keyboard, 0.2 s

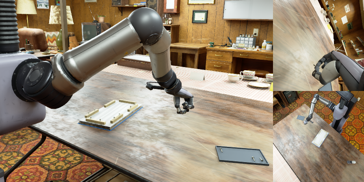R 186 357 933, 14 98 -15, 80 -3 60, 0, tips 16 34 90, 16 45 91, 6 37 59, -8 34 53. Base. Camera 438, 0 27 96, 100 -1 0

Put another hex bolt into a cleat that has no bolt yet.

> a27 f1 w29 k2 q5 l1
